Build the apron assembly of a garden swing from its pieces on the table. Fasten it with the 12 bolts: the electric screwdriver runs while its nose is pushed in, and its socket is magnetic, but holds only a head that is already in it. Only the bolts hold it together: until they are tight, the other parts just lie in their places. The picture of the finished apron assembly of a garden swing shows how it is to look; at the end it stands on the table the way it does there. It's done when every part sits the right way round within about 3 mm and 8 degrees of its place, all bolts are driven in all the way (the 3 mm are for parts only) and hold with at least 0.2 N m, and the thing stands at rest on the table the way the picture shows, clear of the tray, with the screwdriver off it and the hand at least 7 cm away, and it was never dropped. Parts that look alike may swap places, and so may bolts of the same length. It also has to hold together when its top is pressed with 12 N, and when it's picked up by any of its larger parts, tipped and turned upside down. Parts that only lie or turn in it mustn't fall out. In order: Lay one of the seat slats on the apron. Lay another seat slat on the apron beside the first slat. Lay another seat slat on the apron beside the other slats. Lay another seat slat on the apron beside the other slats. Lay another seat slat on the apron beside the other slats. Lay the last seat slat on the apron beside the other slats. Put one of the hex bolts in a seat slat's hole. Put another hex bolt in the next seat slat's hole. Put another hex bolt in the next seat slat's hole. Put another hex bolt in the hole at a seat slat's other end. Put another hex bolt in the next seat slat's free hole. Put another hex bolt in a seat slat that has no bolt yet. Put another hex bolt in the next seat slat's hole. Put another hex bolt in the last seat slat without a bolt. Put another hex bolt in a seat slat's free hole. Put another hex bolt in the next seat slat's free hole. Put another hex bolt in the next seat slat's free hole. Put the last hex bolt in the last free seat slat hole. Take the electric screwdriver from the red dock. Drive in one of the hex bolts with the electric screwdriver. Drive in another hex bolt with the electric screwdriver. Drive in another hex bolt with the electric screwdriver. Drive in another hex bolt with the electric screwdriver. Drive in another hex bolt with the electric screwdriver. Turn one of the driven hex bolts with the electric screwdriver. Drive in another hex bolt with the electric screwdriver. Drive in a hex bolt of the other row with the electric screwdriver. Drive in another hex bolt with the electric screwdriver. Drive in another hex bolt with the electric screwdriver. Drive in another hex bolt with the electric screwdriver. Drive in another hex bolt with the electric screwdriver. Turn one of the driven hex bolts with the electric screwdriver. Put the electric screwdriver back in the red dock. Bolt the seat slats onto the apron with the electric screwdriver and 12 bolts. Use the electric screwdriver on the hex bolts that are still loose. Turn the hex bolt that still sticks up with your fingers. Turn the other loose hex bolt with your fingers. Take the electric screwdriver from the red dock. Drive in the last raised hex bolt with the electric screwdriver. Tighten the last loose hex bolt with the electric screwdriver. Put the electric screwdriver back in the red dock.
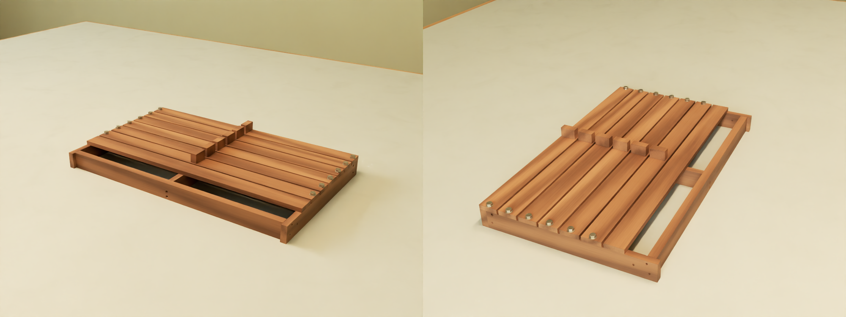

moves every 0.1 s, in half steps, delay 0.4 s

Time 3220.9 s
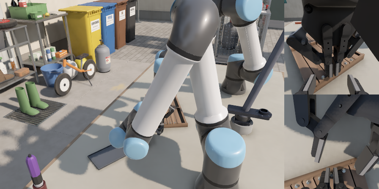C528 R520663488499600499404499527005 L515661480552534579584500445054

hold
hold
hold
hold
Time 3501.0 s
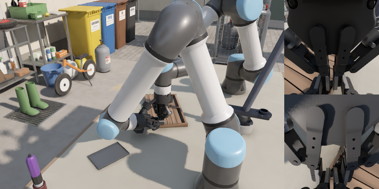C528 R520663489498600500443498582005 L519662488578534552555501417030

L497500499500500500523
hold
hold
hold
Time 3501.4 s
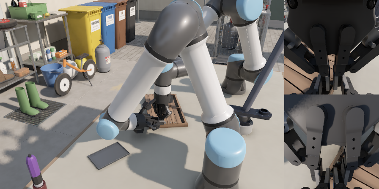C528 R520663489498600500443498582005 L519662488578534552555501417030

hold
hold
hold
hold
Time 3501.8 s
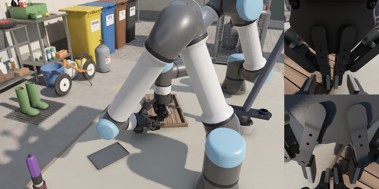C528 R520663489498600500442498582005 L519662488578534552555501417054

hold
L500500500
hold
hold
hold
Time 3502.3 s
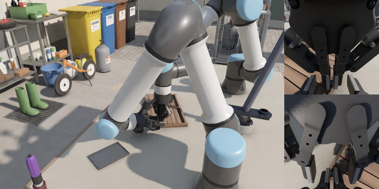C528 R520663489498600500442498582005 L519662488578534552555501417054

hold
hold
L500500500499494498500
L502500499499486498500
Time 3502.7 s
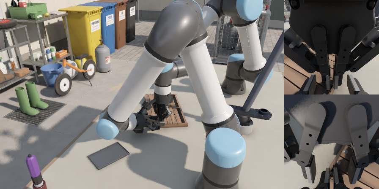C528 R520663489498600500442498582005 L519662488578534552555501417054

L502500499500482500500
L502500499500480500500
L500500500500486500500
hold
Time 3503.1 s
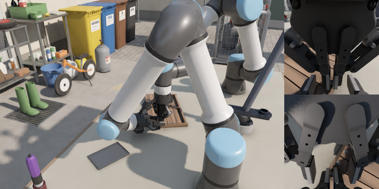C528 R520663489498600500442498582005 L519662488576534556559500419054

hold
hold
hold
hold
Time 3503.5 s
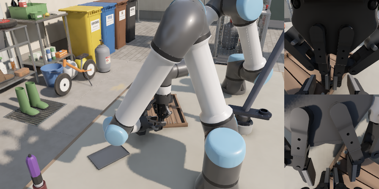C528 R520663489498600500442498582005 L519662487570534563566500425054

hold
hold
hold
hold
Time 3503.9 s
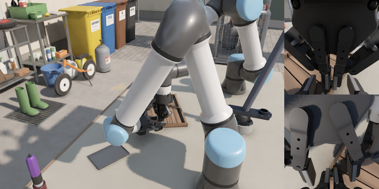C528 R520663489498600500442498582005 L519662487570534563566500425054

L500500500499500498460
L500500500499500498460
L500500500500500500460
L501500502500500500467
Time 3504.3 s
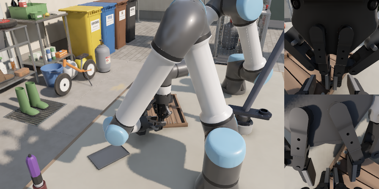C528 R520663489498600500442498582005 L519662488570534563566500425054

hold
L501500502
hold
hold
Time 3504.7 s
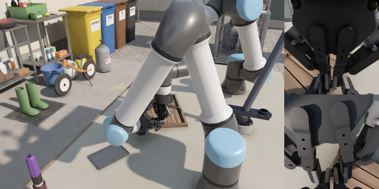C528 R520663489498600500442498582005 L519662487570534562566500425032

hold
hold
hold
hold
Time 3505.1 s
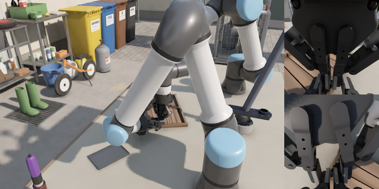C528 R520663489498600500442498582005 L519662487570534562566500425032

hold
hold
hold
hold
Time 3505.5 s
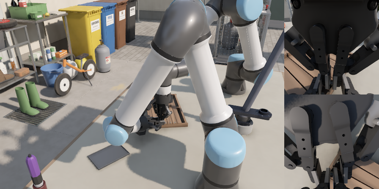C528 R520663489498600500442498582005 L519662487570534562566500425032

hold
hold
hold
hold
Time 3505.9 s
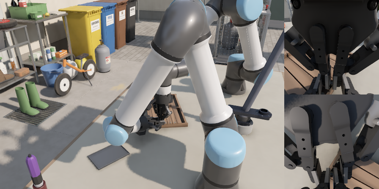C528 R520663489498600500442498582005 L519662487570534562566500425032

hold
hold
hold
hold
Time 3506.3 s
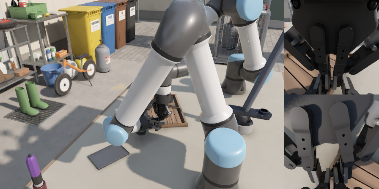C528 R520663489498600500442498582005 L519662487570534562566500425032

hold
hold
hold
hold
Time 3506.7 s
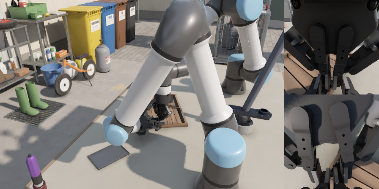C528 R520663489498600500442498582005 L519662487570534562566500425032

hold
hold
hold
hold
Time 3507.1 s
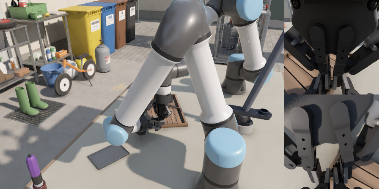C528 R520663489498600500442498582005 L519662487570534562566500425032

hold
hold
hold
hold
